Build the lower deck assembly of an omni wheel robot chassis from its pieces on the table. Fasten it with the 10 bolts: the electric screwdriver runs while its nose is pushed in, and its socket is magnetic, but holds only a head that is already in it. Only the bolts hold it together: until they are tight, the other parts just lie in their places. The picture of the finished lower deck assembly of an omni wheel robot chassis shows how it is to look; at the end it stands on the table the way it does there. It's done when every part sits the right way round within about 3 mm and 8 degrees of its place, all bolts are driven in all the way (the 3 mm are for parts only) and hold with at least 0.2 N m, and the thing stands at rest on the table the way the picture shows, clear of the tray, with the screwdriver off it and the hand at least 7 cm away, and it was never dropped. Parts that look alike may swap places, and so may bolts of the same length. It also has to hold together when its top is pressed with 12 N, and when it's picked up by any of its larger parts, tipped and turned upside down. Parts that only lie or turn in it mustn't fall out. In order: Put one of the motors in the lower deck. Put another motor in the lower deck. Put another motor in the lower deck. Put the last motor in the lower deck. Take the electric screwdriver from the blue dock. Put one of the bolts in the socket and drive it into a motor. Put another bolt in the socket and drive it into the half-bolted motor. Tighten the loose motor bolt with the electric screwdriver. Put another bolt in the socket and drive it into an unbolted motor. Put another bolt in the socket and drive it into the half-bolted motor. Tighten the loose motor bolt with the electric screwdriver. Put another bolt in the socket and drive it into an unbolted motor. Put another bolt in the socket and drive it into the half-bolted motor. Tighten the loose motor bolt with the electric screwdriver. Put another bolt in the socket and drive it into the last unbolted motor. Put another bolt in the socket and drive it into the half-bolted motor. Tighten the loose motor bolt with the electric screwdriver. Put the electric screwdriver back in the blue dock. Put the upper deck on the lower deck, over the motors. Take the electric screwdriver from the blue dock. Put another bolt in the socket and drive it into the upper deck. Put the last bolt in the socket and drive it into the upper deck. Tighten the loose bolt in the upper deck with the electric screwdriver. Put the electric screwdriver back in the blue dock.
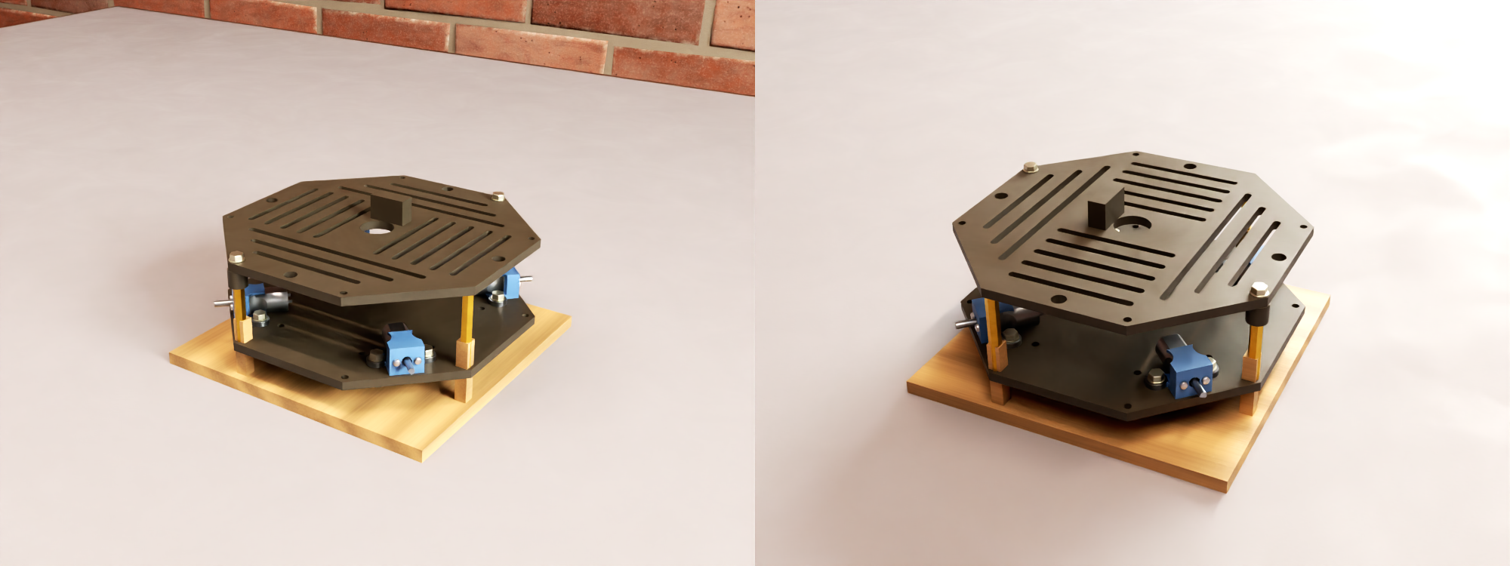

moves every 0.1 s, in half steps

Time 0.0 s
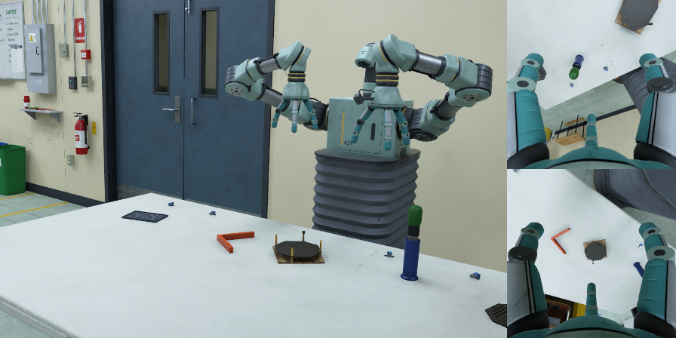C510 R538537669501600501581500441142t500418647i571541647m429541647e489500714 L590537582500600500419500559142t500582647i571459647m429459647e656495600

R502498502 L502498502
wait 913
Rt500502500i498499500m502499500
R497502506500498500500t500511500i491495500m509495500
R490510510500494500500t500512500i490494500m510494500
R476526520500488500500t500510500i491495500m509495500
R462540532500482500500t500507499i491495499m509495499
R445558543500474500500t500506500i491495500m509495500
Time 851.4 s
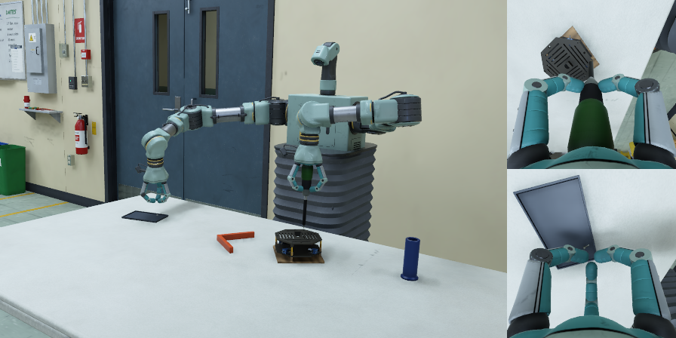C510 R412618711501599516588492546010t500487632i511507633m488507632e440539764 L545584630499600501506499600024t500519632i517490632m483490632e616517619

Lm525509480
hold
hold
L504500503m524510481
L502504502
L502506502
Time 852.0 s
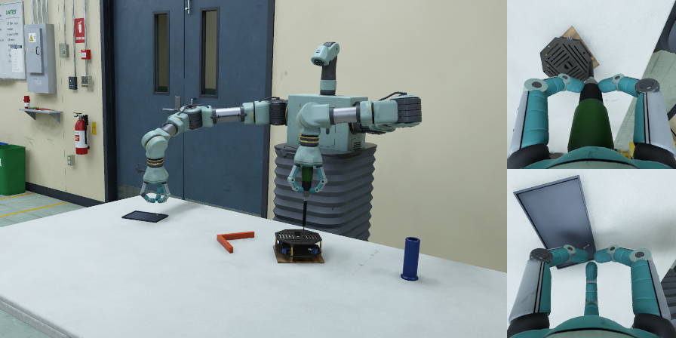C510 R412618711501599516588492546010t500487632i511507633m488507632e440539764 L545585630499600501506499600024t500519632i517490632m483489632e616518618

L502506500
hold
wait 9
L504496501
hold
hold
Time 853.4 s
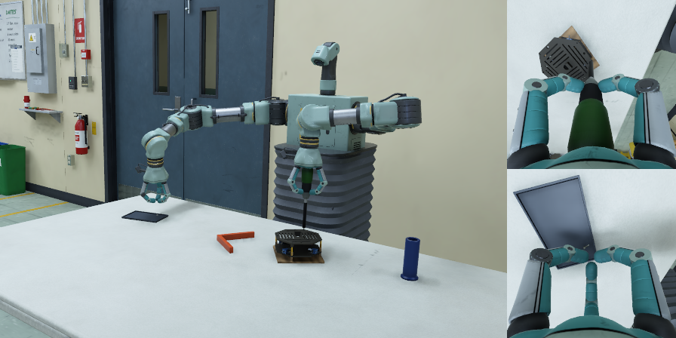C510 R412618711501599516588492546010t500487632i511507633m488507632e440539764 L545586630499600501506499600024t500519632i517490632m483489632e616519618

L504498503
hold
L502498502
hold
L500496500
L502496498
hold
L506496501
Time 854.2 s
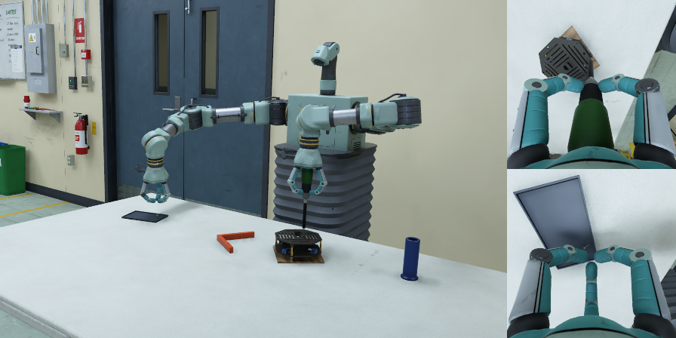C510 R412618711501599516588492546010t500487632i511507633m488507632e440539764 L545587630499600501506499600024t500519632i517490632m483489632e616519618

hold
L504498503
hold
hold
L500496502
hold
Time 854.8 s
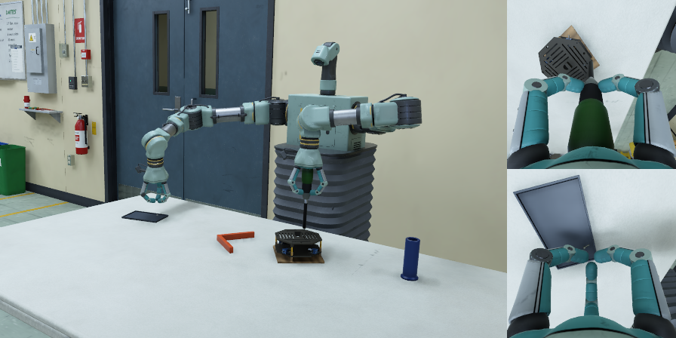C510 R412618711501599516588492546010t500487632i511507633m488507632e440539764 L545587630499600501506499600024t500519632i517490632m483489632e616519618

L500496500
L502498500
L504498499
L504498501e500512498
hold
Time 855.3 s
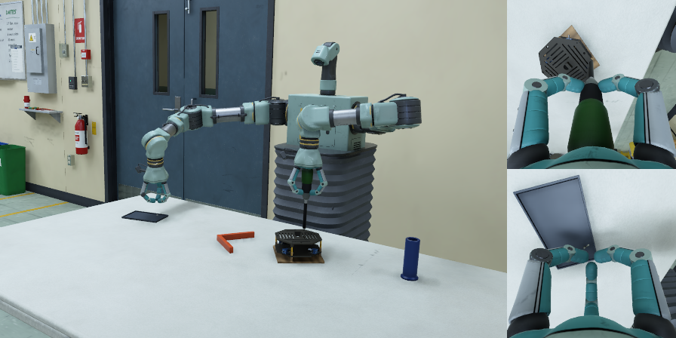C510 R412617711501599516588492546010t500487632i511507633m488507632e440539764 L545587630499600501506499600024t500519632i517490632m483490632e616519618

L504498503
hold
L501498504
hold
hold
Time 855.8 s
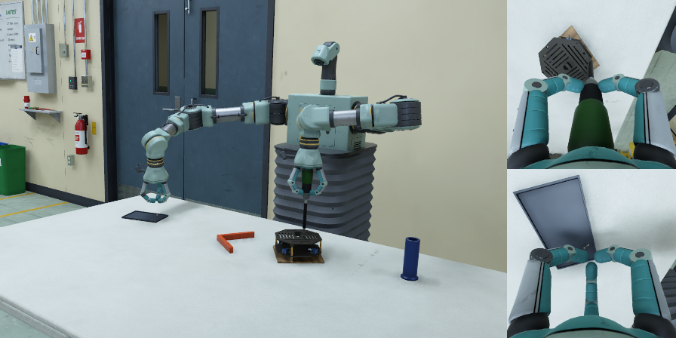C510 R412618711501599516588492546010t500487632i511507633m488507632e440539764 L545587630499600501505500600024t500519632i517490632m483489632e616520618

hold
L502498500
hold
L504500501
hold
hold
L502498500
L502498502
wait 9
L504498501
hold
hold
Li476510481
hold
hold
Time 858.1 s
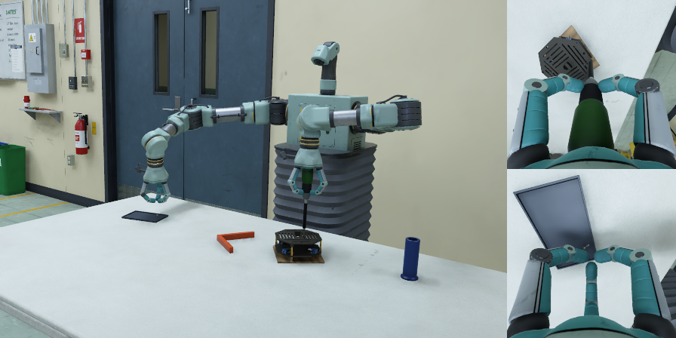C510 R412618711501599516588492546010t500487632i511507633m488507632e440539764 L546587630499600500506500600024t500519632i517490632m483489632e616520618

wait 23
L502500502
L502502502
L502504502
L502508502
L502510502
hold
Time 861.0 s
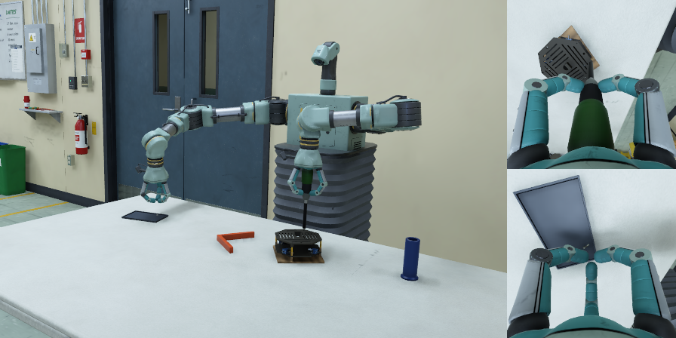C510 R412617711501599516588492546010t500487632i511507633m488507632e440539764 L545587630499600500505500600024t500519632i517490632m483489632e616521618

L504508501i476510480
hold
hold
hold
hold
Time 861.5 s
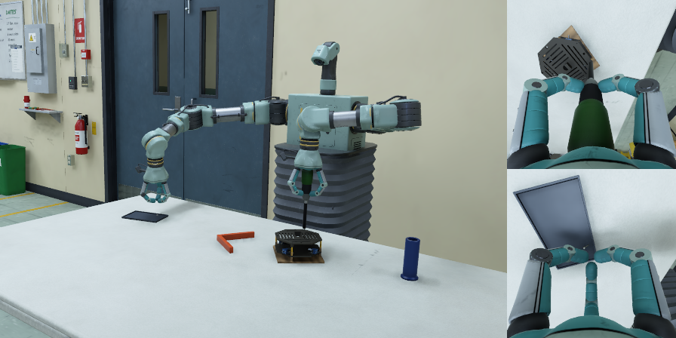C510 R412618711501599516588492546010t500487632i511507633m488507632e440539764 L545588630499600500505500600024t500519632i517490632m483489632e616521618

hold
hold
hold
hold
hold
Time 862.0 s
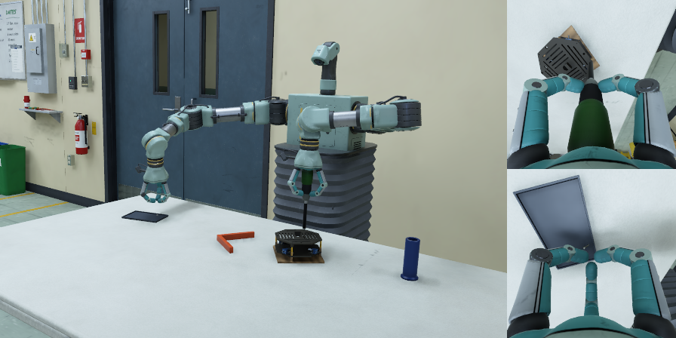C510 R412618711501599516588492546010t500487632i511507633m488507632e440539764 L545588630499600500505500600024t500519632i517490632m483489632e616521618

hold
hold
hold
hold
hold
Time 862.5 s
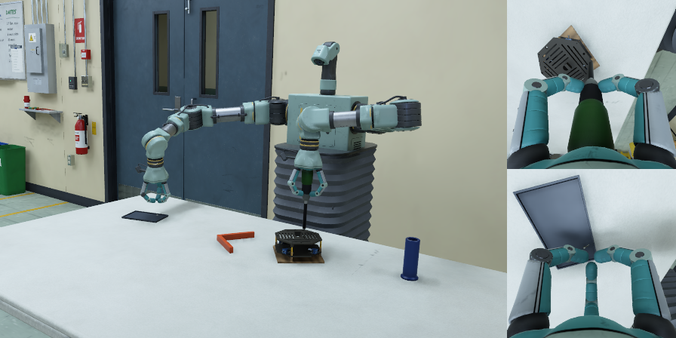C510 R412618711501599516588492546010t500487632i511507633m488507632e440539764 L545588630499600500505500600024t500519632i517490632m483489632e616521618

hold
hold
hold
hold
L504500503
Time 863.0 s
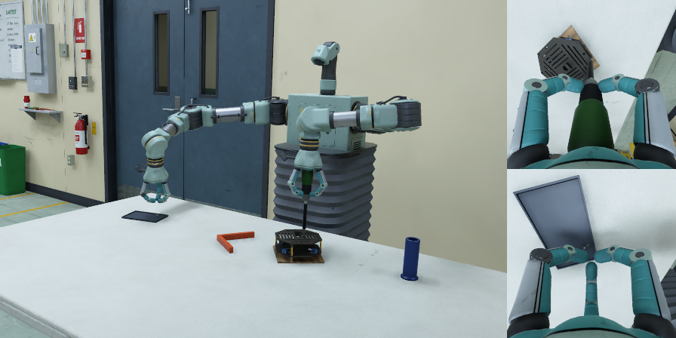C510 R412617711501599516588492546010t500487632i511507633m488507632e440539764 L545588630499600500505500600024t500519632i517490632m483489632e616521618

L504496503
L502494502
hold
Lm525510480
hold
Lm524510481
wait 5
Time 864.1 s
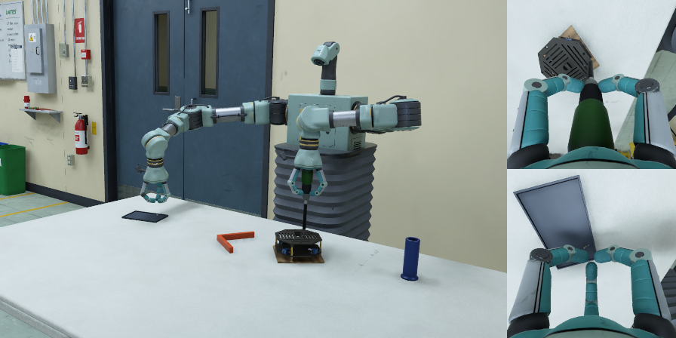C510 R412618711501599516588492546010t500487632i511507633m488507632e440539764 L545587630499600500506500600024t500519632i517490632m483489632e616520618

hold
hold
hold
hold
hold
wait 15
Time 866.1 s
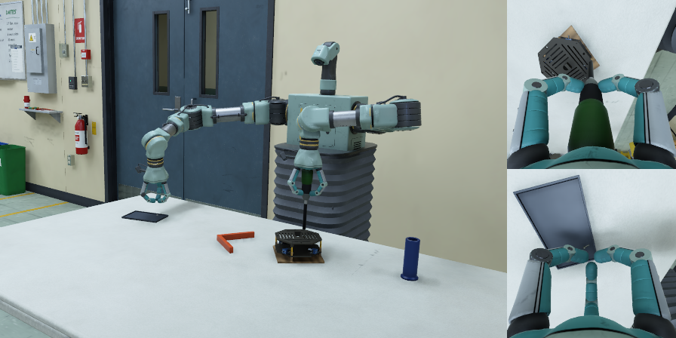C510 R412618711501599516588492546010t500487632i511507633m488507632e440539764 L545587630499600500506500600024t500519632i517490632m483489632e616520618

hold
Li476511480
hold
hold
Lm525510480
hold
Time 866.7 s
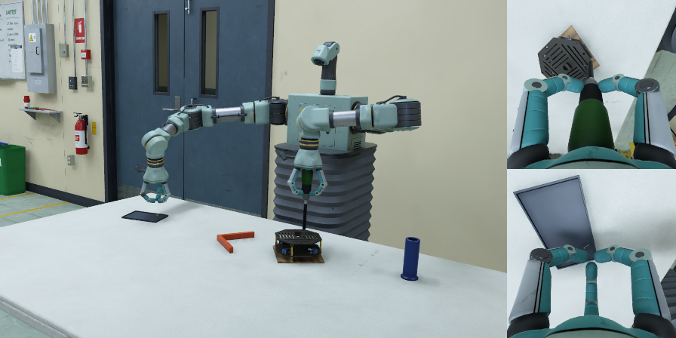C510 R412618711501599516588492546010t500487632i511507633m488507632e440539764 L545587630499600500506500600024t500519632i517490632m483489632e616520618

hold
Lm524510481
Li476510480
hold
Lm525510480
hold
Lm524510481
hold
hold
Lm525510480
hold
hold
Lm524510481
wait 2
Lm525510480
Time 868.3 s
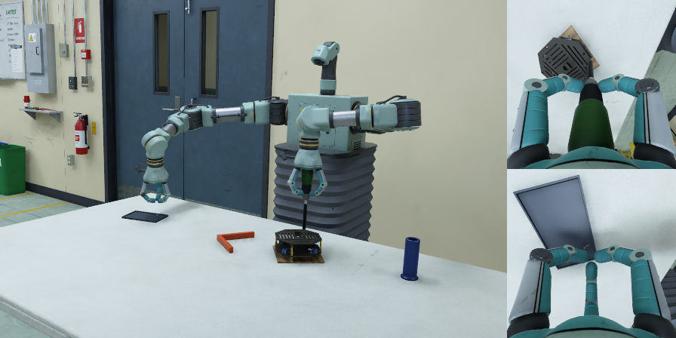C510 R412618711501599516588492546010t500487632i511507633m488507632e440539764 L545587630499600500506500600024t500519632i517490632m483489632e616520618

R504502501 L500496502500500498500
R504510501500502500500 L497496504501500496500
R504526499500506500500 L487496506498500487500
R504540499500508500500 L476496508496500477500
R504548499500510500500 L464500510494498466500m524510481
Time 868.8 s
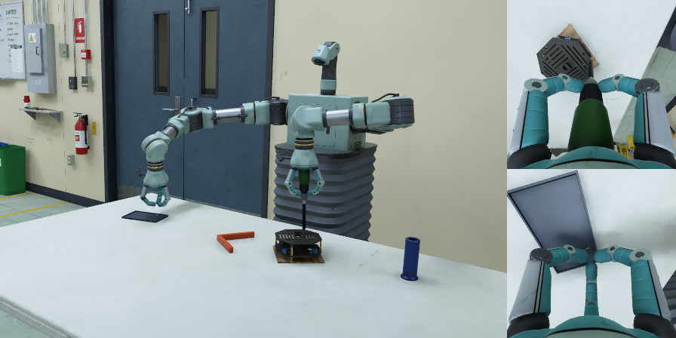C510 R413622710501599516590492544010t500487632i511507633m488507632e440541763 L543587631507600499506501600024t500519632i517490632m483489632e610519619

R504552501500508500500 L455502510493498458500
R504544501 L452506509492498452500
R504536501500504500500 L452510509491500452500
R504524501 L457508511492500456500
R502514500 L466504508494500464500m525510480
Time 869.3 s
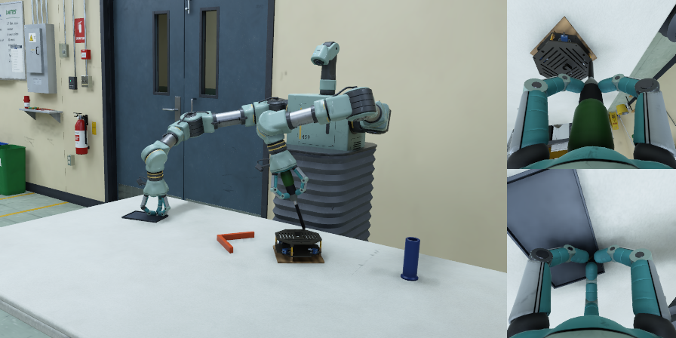C510 R413630710502599516591491540010t500487632i511507633m488507632e441546761 L535589632537593494506505600024t500519632i517490632m483489632e583514626

R504506501 L477498506496500477500
R504502501500500502500 L487490504496500487500
L493486503
R504500501
L500490502
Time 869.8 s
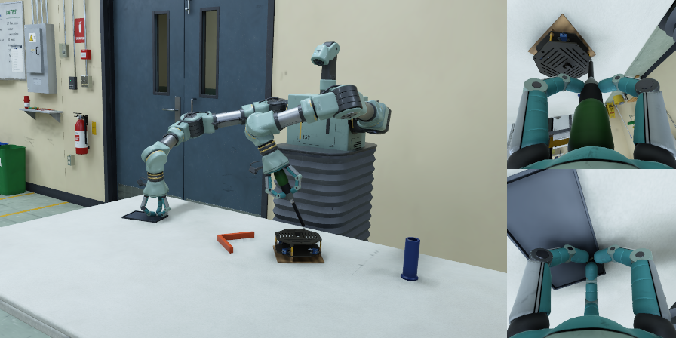C510 R413631710502599516591492540010t500487632i511506632m489507632e441547761 L532588633545589492506506600024t500519632i517490632m483490632e573513632

hold
Ri501500501
hold
hold
hold
Ri501500502m500500501
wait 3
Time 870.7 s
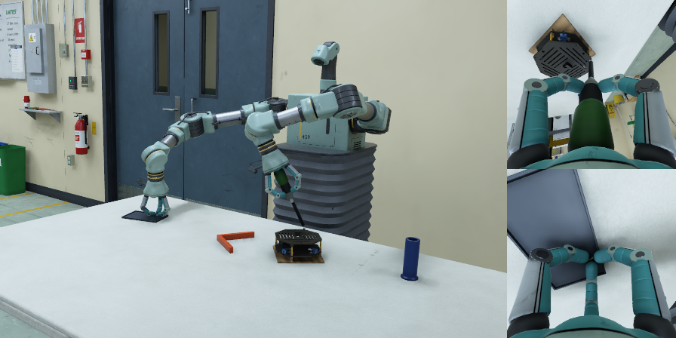C510 R413631710502599516591492540010t500487632i512506632m489507633e441547761 L532588633545589492506506600024t500519632i517490632m483490632e573512632

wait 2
Rm499500500
Rt500505500i496498501m504497500 L502492502
Ri496498500 L499484504501500504500
Rt500505500i496498500m505497500 L497468506503500509500
Rt500499500i496498500m500500499 L492448509504500513500
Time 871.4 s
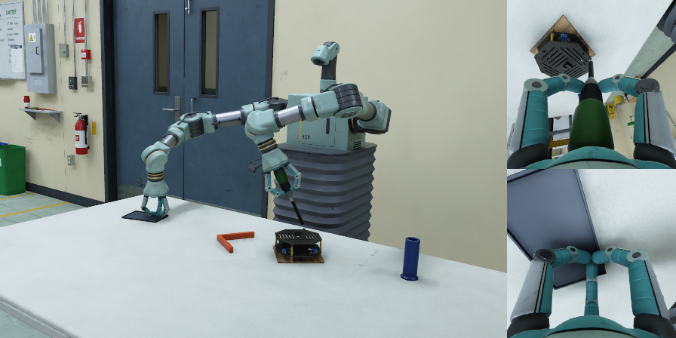C510 R413631710502599516591492540003t500490633i508505632m492506633e441547761 L531586633543590492506506600024t500519632i517490632m483490632e574511632

Rt500501499i499499499m501498498 L485428514504502521500
Rt500503498i497498497m504497497 L476408520507504528500
Ri497498497m505496497 L471394527508504536500
Rt500503498i496498497m505497497 L466390532511504543500
Rt500502499i497499498m504498498 L465398534510504545500
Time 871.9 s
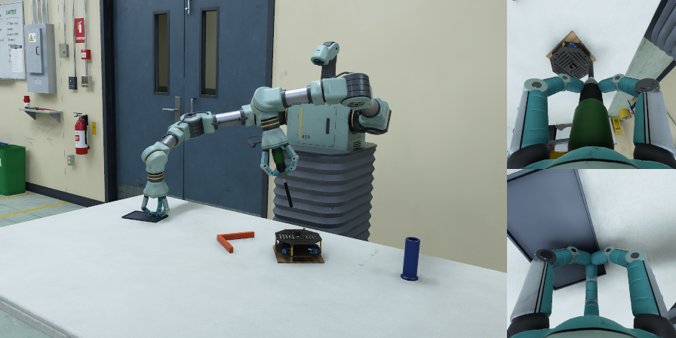C510 R413631710502599516591492540000t500491632i507503632m493504632e441547761 L526570637525597496507502600024t500519632i517490632m483490632e581503630

L466412532510504545500e544492484
L471434527509504538500
R504496503 L476454520508502532500
R504490503 L485472514506502521500
R504482503 L493484507
